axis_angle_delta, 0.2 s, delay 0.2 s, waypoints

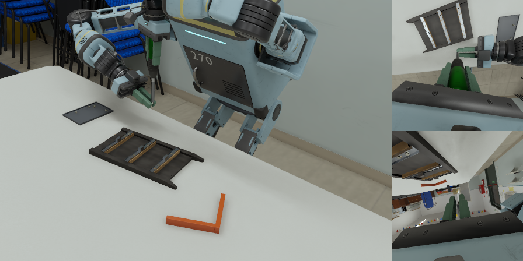R 404 -23 881, -2 93 -36, -100 -2 0, 9. L 408 -13 1032, 0 0 -100, -33 -94 0, 31. Base. Camera 1242 784 1461, -70 -51 -50, -63 77 8

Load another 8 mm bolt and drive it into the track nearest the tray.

right position: -0.1 -1.6 0.9; rotation: -0.89 -0.17 0.41 0.2; gripper: 0.9
left position: 0.0 0.0 0.1; rotation: -0.17 -0.98 0.08 0.5; gripper: 0.0
base: 0.0 0.0 0.0
